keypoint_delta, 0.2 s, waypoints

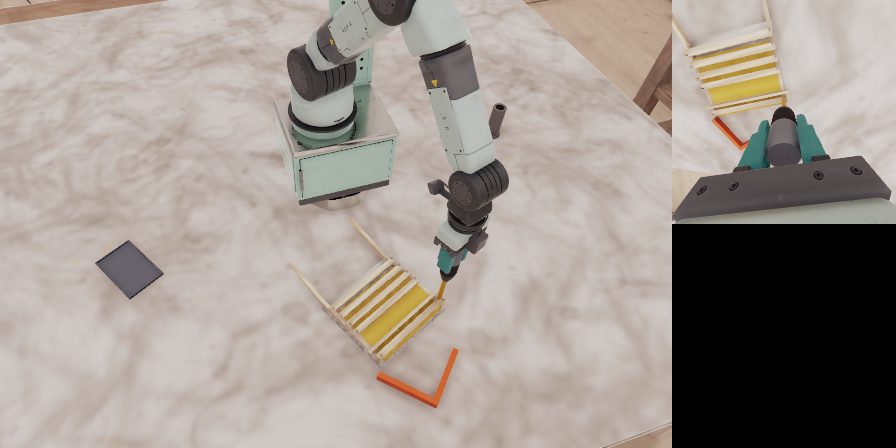R 232 817 561, -1 100 1, 75 0 66, 36. Camera 1010, 0 78 62, 100 0 0

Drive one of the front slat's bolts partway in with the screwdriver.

R500499500526499525473499477
